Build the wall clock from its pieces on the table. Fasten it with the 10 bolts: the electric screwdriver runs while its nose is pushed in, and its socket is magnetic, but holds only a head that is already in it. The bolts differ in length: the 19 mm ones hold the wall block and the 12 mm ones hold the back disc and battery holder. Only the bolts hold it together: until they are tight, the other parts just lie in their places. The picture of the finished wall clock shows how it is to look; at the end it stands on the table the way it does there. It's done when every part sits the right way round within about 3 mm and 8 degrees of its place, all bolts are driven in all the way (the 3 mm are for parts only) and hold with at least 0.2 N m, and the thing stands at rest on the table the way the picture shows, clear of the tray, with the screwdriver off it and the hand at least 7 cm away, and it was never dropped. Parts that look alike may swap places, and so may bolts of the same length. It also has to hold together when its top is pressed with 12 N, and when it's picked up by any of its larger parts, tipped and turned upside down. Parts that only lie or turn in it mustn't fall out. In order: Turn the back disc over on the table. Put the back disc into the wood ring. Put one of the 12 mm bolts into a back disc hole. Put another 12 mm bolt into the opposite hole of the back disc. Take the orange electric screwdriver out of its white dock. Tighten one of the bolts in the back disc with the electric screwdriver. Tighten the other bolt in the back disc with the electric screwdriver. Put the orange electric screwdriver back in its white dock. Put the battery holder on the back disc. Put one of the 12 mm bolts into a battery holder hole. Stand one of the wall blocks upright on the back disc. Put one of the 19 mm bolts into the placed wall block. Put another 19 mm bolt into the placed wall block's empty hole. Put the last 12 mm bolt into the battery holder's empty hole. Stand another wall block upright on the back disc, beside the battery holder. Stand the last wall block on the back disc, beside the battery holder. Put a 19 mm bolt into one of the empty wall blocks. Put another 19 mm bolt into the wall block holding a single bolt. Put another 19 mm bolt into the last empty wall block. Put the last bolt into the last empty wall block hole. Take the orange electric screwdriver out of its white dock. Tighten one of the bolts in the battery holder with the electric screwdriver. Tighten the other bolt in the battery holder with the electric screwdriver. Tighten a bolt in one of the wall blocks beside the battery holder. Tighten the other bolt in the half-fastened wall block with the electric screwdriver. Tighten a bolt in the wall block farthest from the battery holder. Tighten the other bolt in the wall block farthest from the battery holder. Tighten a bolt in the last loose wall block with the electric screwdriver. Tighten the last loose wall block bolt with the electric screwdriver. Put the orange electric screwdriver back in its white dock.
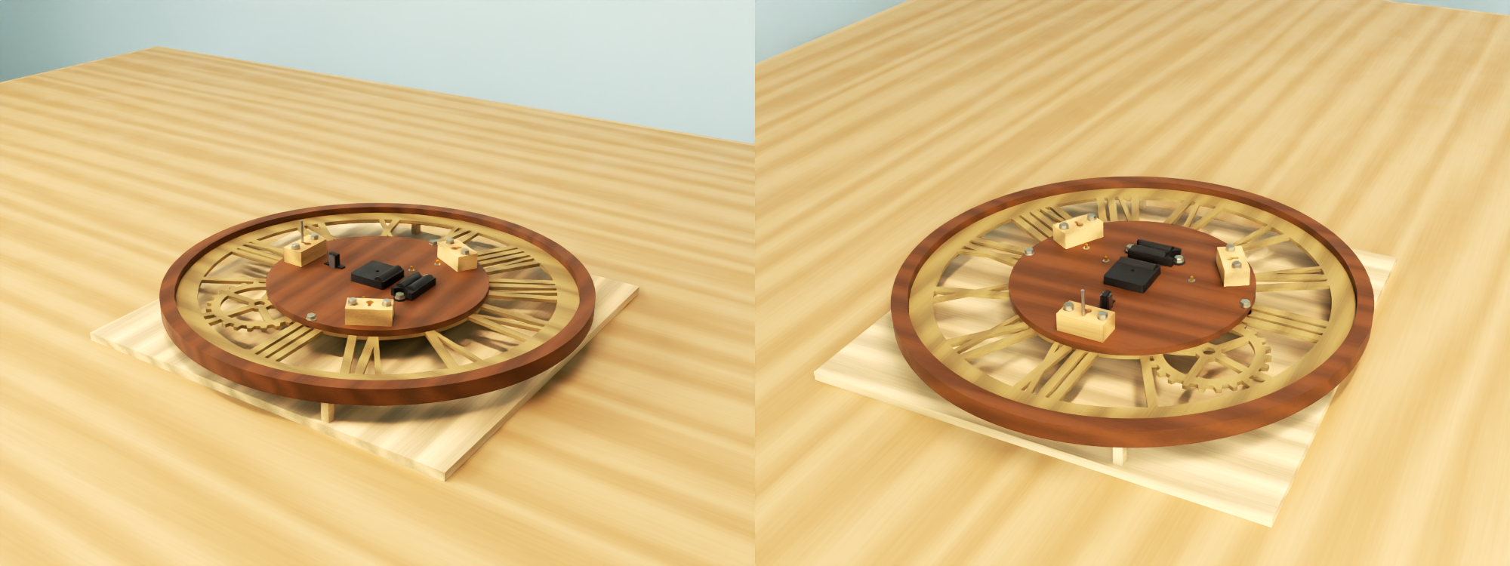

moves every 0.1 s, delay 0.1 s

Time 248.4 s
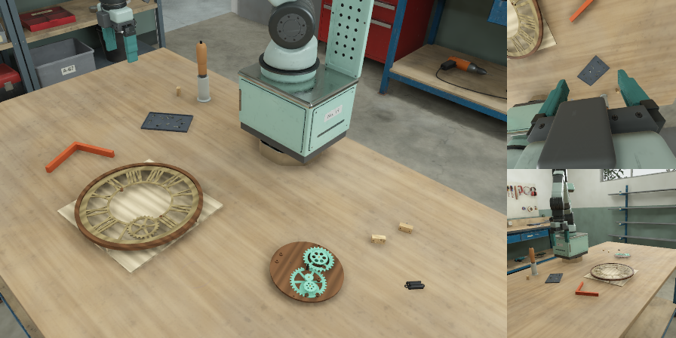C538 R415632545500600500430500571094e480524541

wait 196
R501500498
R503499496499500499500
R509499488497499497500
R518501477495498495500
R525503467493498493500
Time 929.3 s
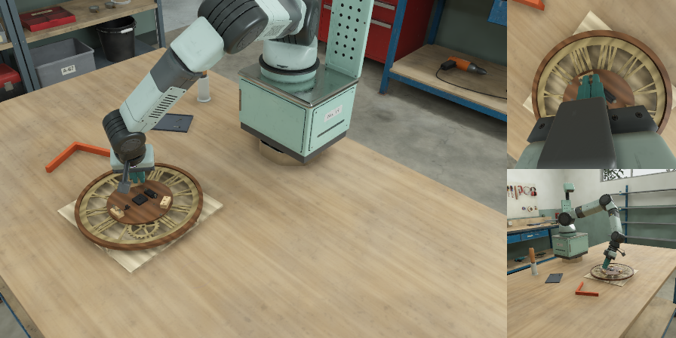C538 R433684476493589544599500516006e494573457

hold
hold
hold
hold
hold
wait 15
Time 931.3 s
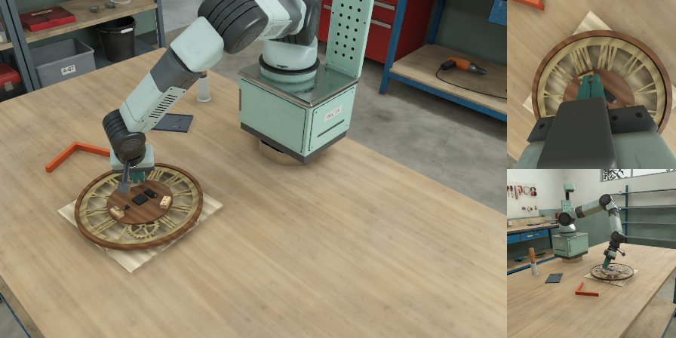C538 R433684476493589544599500516006e494573457

hold
hold
hold
hold
hold
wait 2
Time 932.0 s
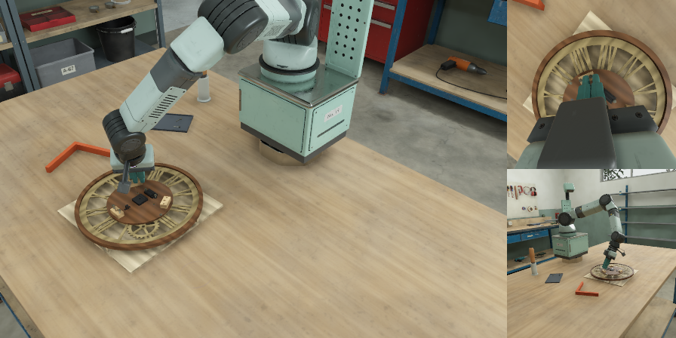C538 R433684476493589544599500516006e494573457

hold
hold
hold
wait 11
R500501500
R500502500
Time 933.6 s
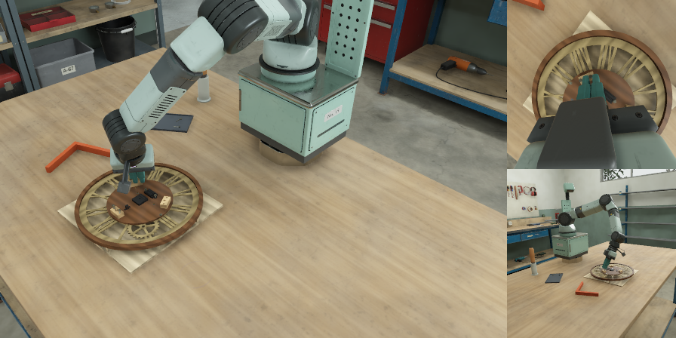C538 R433684476493589544599500516006e494573457

R500503500
R500505500
R500505500
R500503500500500500514
R500502500500500500504
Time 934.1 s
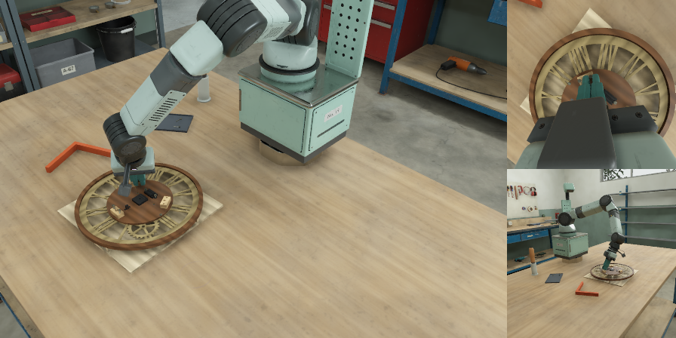C538 R433686476493589544599500516006e493575456

R500501500
R500499500
R500498500
R500495500
R500490500500500500508
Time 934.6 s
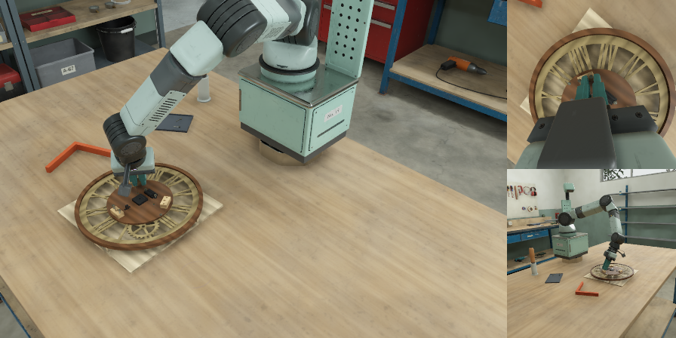C538 R433686476493589544599500516010e493575456

R500482500
R500475500
R500470500
R500468501
R500475500
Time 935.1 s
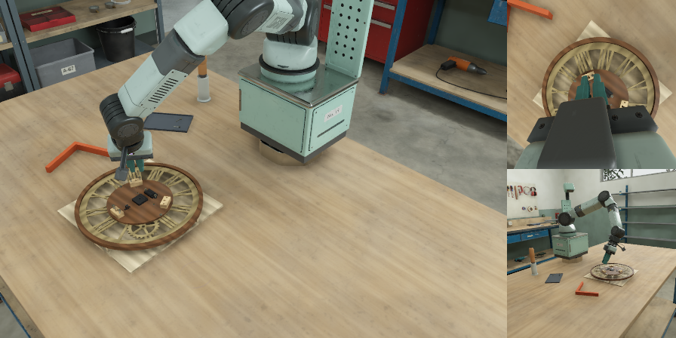C538 R433674476493590544599500516010e496567458

R500484499
R500494500
hold
hold
hold
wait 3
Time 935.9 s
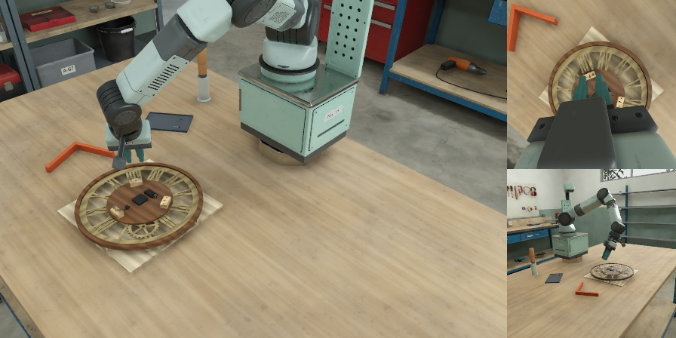C538 R433668476493590544599500516018e498562460

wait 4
R499500502500499499500
R498501506500498498500
R497502510500497497500
R496503515500495495500
R495504521499493493500
R495505525498491492500
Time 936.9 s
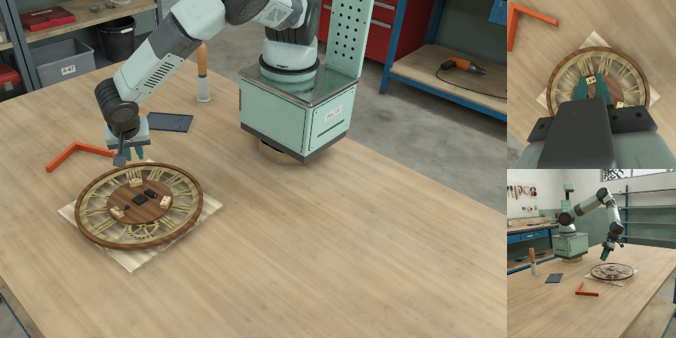C538 R431669480495590544598495521018e495561462

R495506528498489490500
R495507531498488489500
R496507535497486489500
R498507538495484488500
R499507539494483488500e474492529
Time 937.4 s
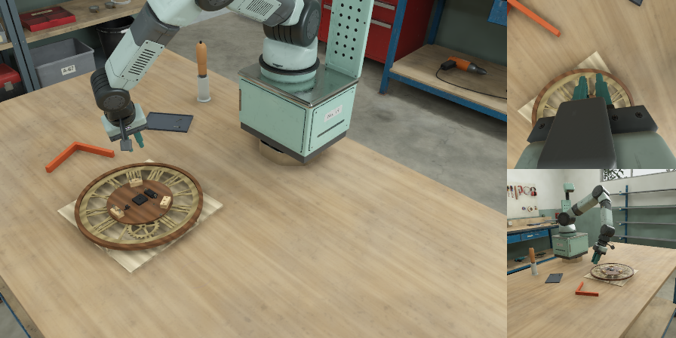C538 R428672496503591541588479542018e481558472

R501506540494482488500
R503506541493480488500
R504506541491479488500e476490540
R506505539491479489500
R508504540490477490500
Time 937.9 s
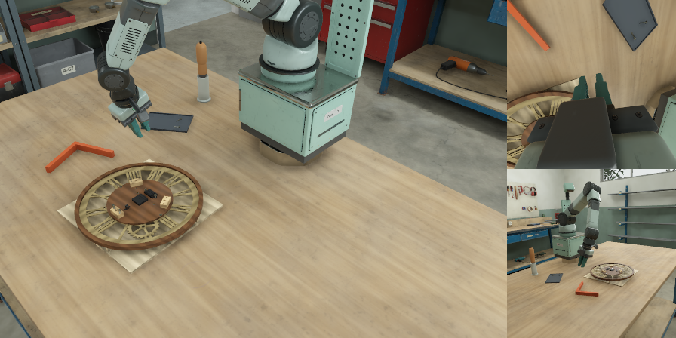C538 R429676518511594532562468572018e467553490

R510504538489476492500e485489546
R511503535489476493500
R512502534489475494500
R512500532489475496500e496490545
R512500529490476498500
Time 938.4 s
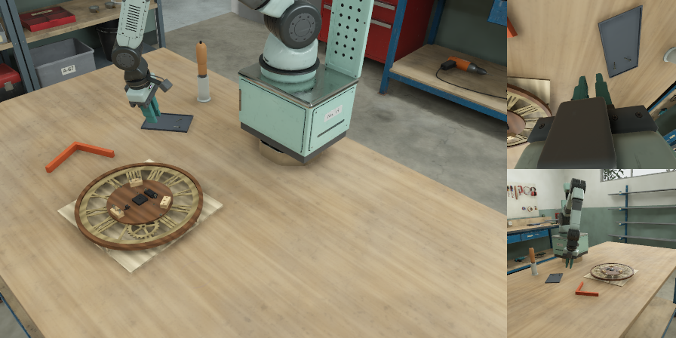C538 R433678539514597519518479596018e458547516

R512499527491476499500
R512498524492476500500e505491539
R512497522492477501500
R512497520493479502500e509492534
R510497518494480502500
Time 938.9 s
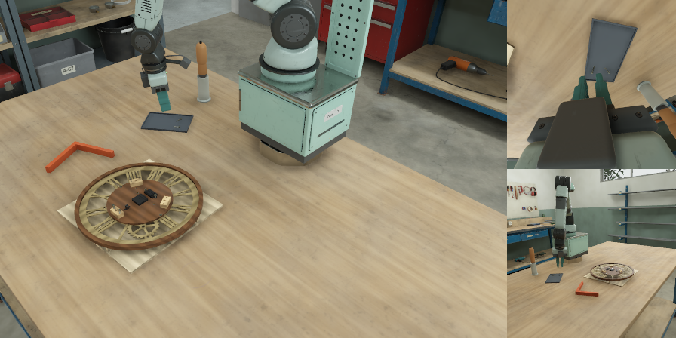C538 R440677553510599508473495596018e460542538

R510497517495481502500
R509496515496483503500e511494523
R508496512497485503500
R507497511498487503500
R505498509499489503500
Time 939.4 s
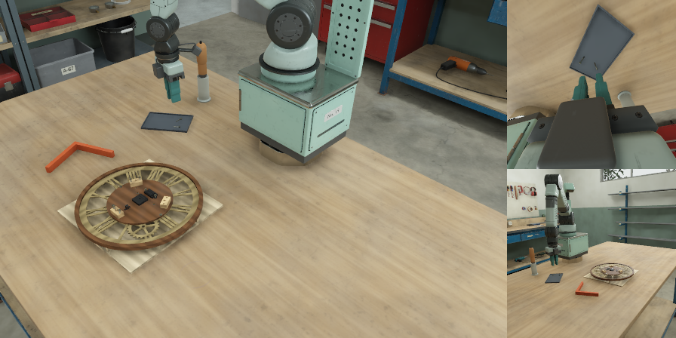C538 R445675562504600502443501582018e465538553

R504498506499491502500
R504498504499494501500
R502499503499496501500
hold
R500500501
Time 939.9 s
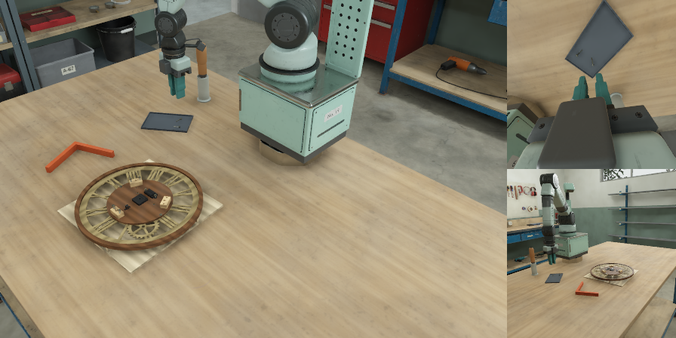C538 R447674565500600500431500572018e468537559

hold
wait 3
R500502500
R500504499
R500509499
R500515500
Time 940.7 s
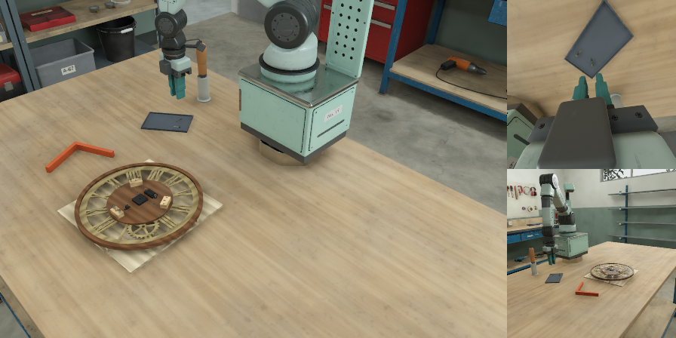C538 R447675565500600500431500572018e468537559

R500520500
R500523500
R500521500501500500500
R499518500
R500513500
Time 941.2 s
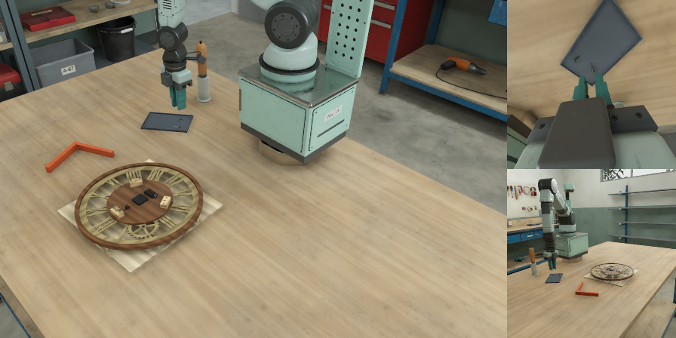C538 R447685565500600500431500572018e460546561

R501506500
R500502500
hold
hold
hold
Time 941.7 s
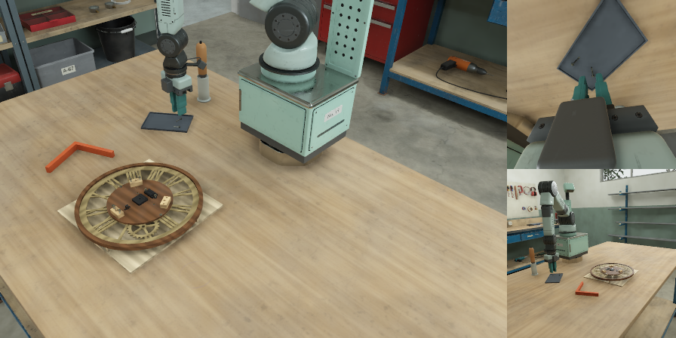C538 R447689565500600501431499572018e458549561

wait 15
R500500500500500500492
R500501500
R500502500
R500504500
R499507500
R499509500
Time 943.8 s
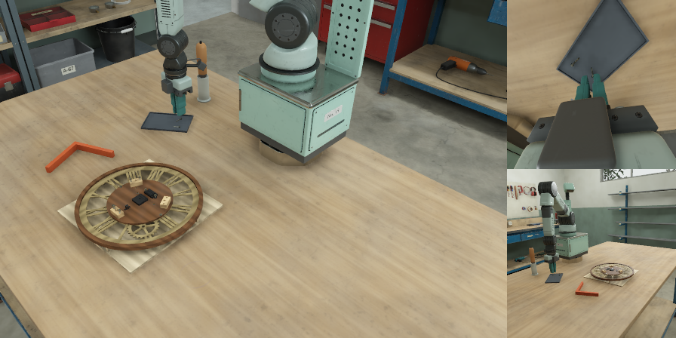C538 R447690565500600501431500572010e457550561

R499509500
R499508500
R500508501
R500507501
R500506500
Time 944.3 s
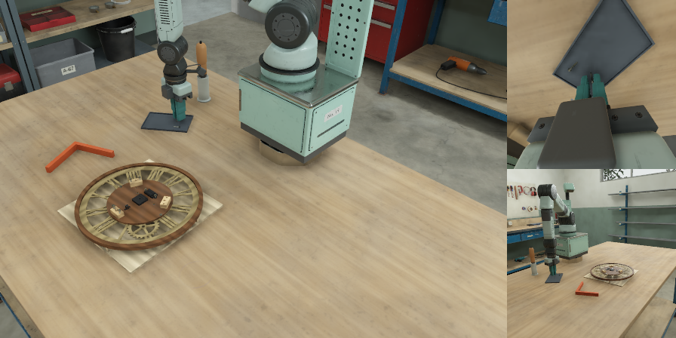C538 R446695566500600501431500572010e454555562

R500505499
R500503500
hold
R500500500
hold
R500500500499500500500
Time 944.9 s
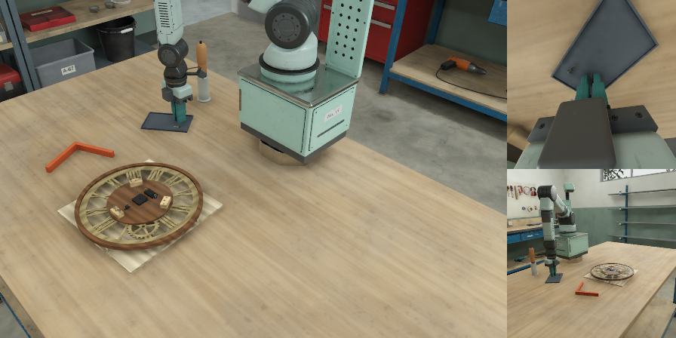C538 R447697565500600501431499572010e453557562

hold
hold
hold
hold
hold
R500501500
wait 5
R500500500500500500497
hold
hold
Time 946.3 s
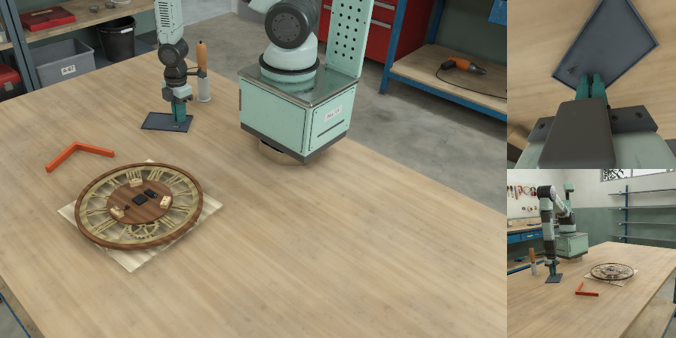C538 R447697565500600500431500572010e453557563

hold
R500500500500500500497
hold
hold
R500499500
R500496500500501500500
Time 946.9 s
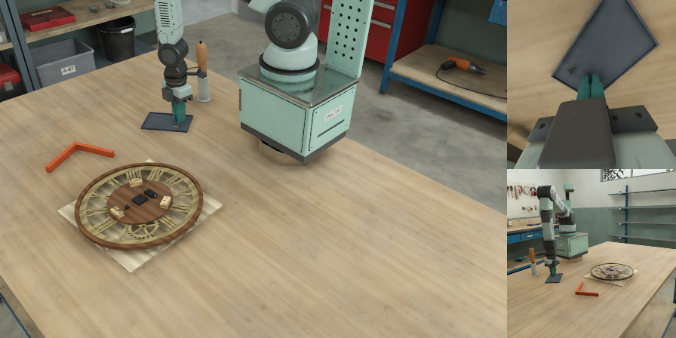C538 R447697565500600500431500572006e453557563

R500492500500502500500
R500491501500505500500
R501493502500510500500
R502499502500511500500
R502505502500509500500
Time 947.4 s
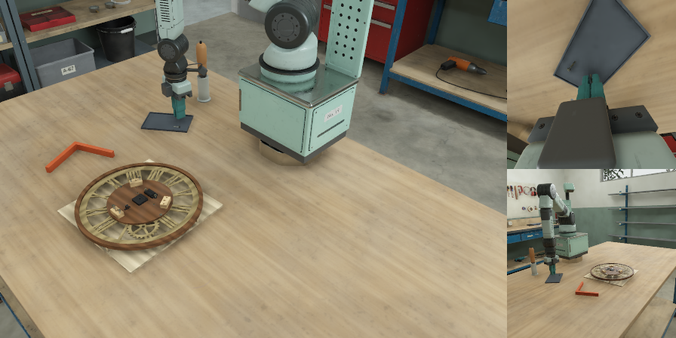C538 R447693566500600500439500579006e455553563

R501508501500505500500
R501508500500502500500
R501505500
R500502500
R500501500
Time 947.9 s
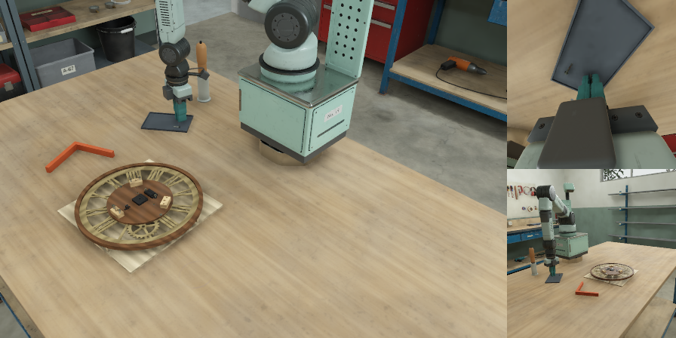C538 R447697566500600500444500583006e454556564

hold
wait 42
R500500500500500500504
hold
R499501500
hold
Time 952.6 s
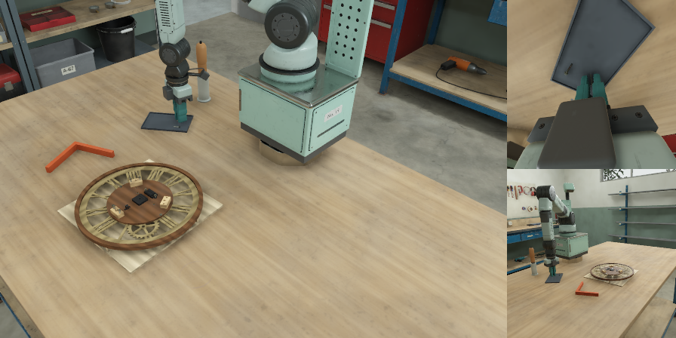C538 R447697566500600500444500583010e454557564

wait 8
R500500500
R500499500
R500496501
R500490501500501500500
R500482500500502499500
R502471499501503499500
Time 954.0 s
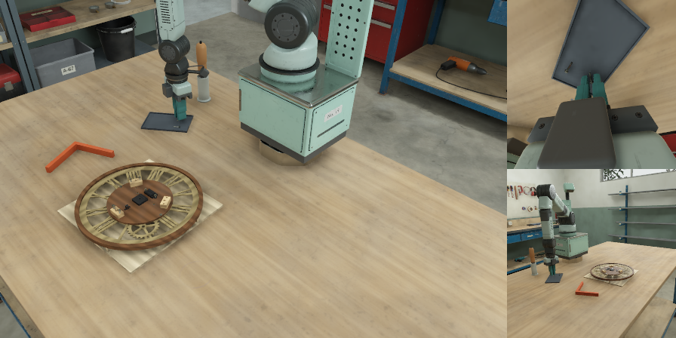C538 R447694567500600500445500584010e455555564

R504462499501505499500
R506458499501508498500
R508457499502511496500e525465472
R510459499502514495500
R511463498502516495508
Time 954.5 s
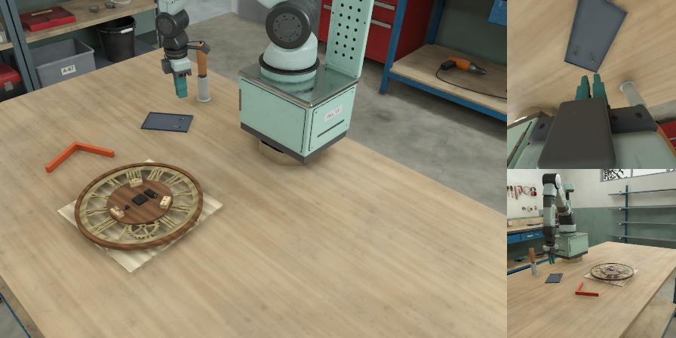C538 R450672566504600502458499591010e467537555

R512469496502517494500
R512474496501517494500
R512477497501517494500
R512481497501517494500
R510484497500517494500
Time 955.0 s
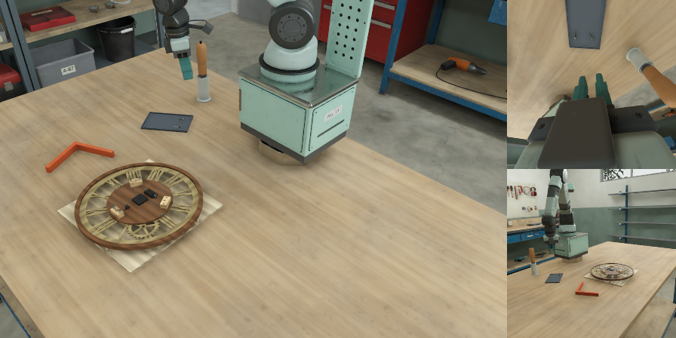C538 R457657564515599502489500599018e478526543

R510486497500517494500
R509487496500517495500
R509488496499517495500
R508489497498517494500
R507491497498517494500
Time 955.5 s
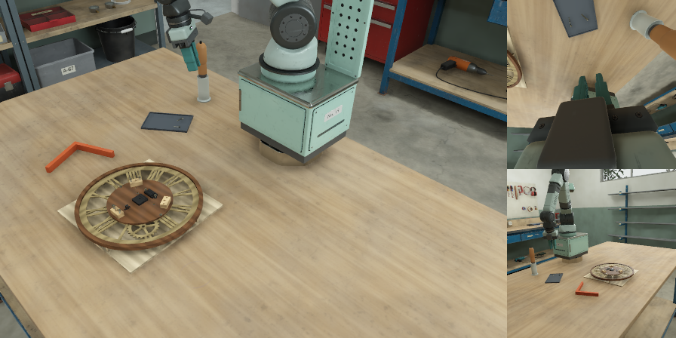C538 R462650563523597496519500598018e482523540

R507492497498517495500
R507492496498517495500
R506493496498517495500
R505494497497517495500
R504495498497517495500
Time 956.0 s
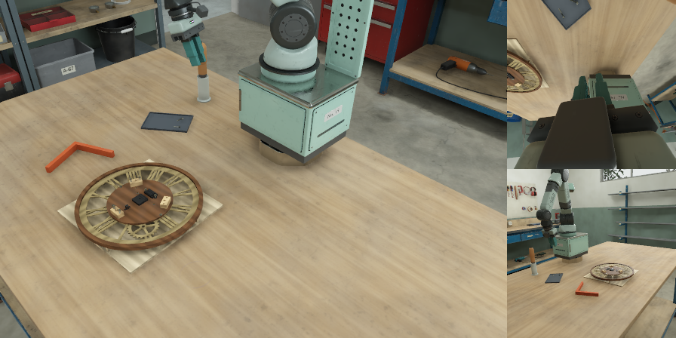C538 R465645561530594482552500586018e483523541

R503496498496518495500
R503497498496517496500
R503498498496517497500
R502498498496517497500
R501498498496517496500
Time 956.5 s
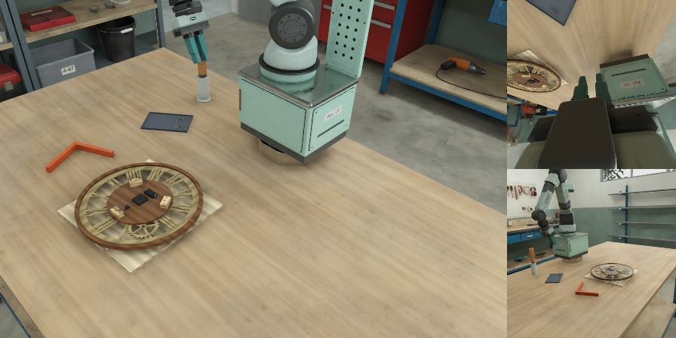C538 R467643560528590466577500564018e482524544

R500500499495517497500
R499501499495517498500
R498501499495517498500
R497501499495517498500e494505507
R497501499495517498500
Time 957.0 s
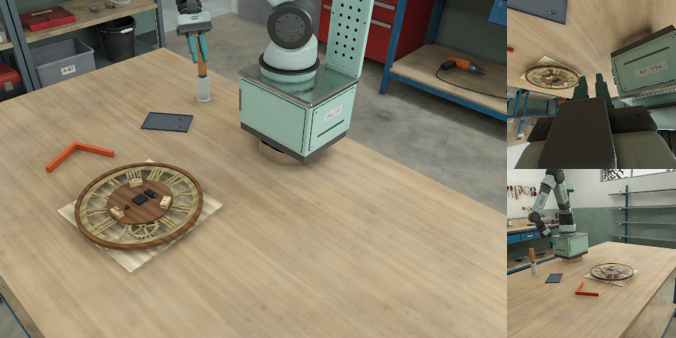C538 R467643559519584450593500536018e480525549

R496502499494518499500
R495504500494517499500
R494505501495517499500
R494505502495517500500
R494506502494517501500
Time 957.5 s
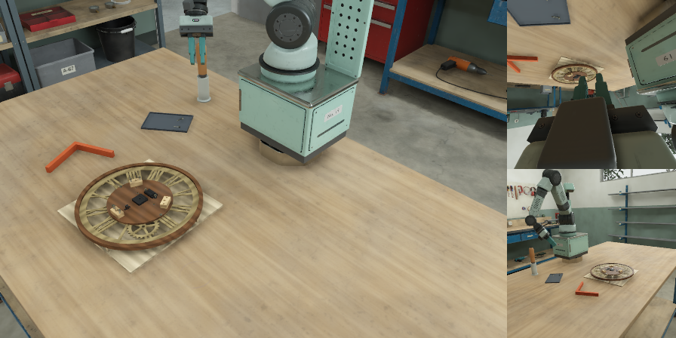C538 R464645559503578438600499504018e477529555

R493507502494517501500
R492507503495517501500
R492509503495517501500
R491511503495517501500
R491511504495517502500
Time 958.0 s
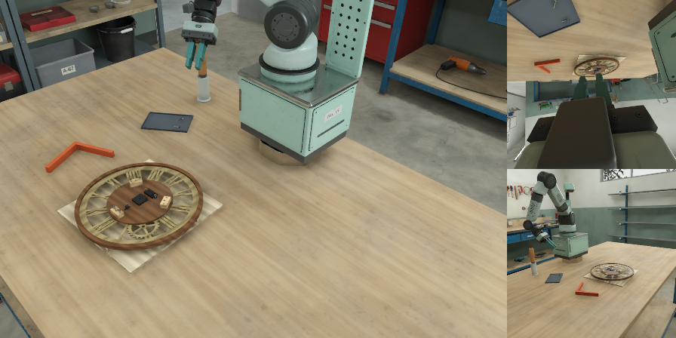C538 R460649561480571433596499471018e474533563

R490513505495518503500
R489516505495517503500
R488518505496517503500
R488520506496517503500
R489524507496518504500
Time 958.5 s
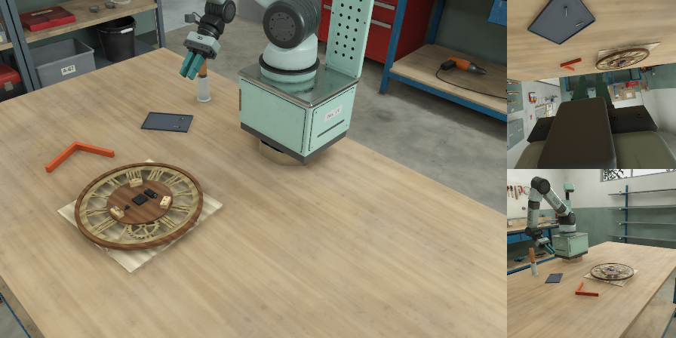C538 R454658563456564437582500442018e470542574

R489530508496518504500
R489536507497516504500
R489540505497514503500
R491541504498512503500
R493538503499508502500
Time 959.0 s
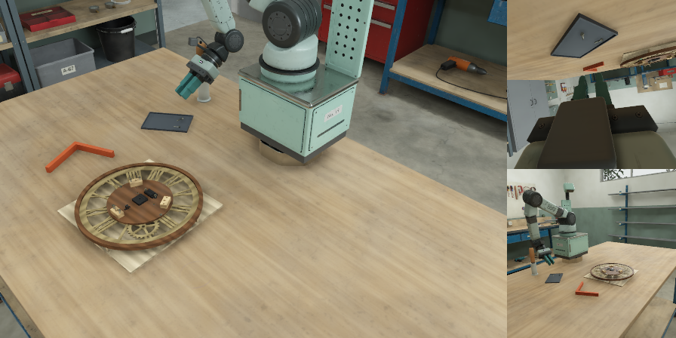C538 R448676566435556449561499421018e464563588

R496532503499505501500
R498519502500503501500
R500509501
R500503501
hold
